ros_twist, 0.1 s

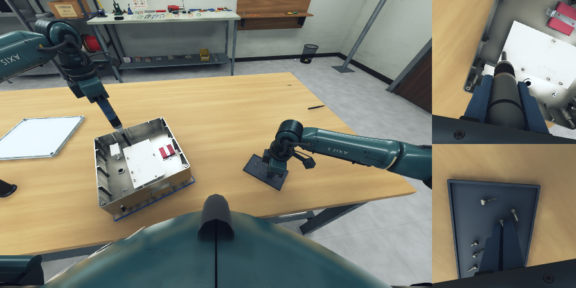R 411 -199 15, 0 0 -100, -95 31 0, 2. L 517 345 213, 1 -1 -100, -76 -65 0, 29. Base. Head 0 48. Camera 108 0 519, 67 0 -74, 0 -100 0

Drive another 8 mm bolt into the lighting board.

right_twist: {linear: {x: 0.000, y: 0.000, z: 0.000}, angular: {x: 0.00, y: 0.00, z: 0.00}}
right_gripper: {position: 0.000}
left_twist: {linear: {x: -0.006, y: 0.001, z: -0.004}, angular: {x: 0.00, y: 0.00, z: 0.00}}
left_gripper: {position: 0.016}
cmd_vel: {linear: {x: 0.000, y: 0.000}, angular: {z: 0.00}}
head: {pan: 0.00, tilt: 0.00}
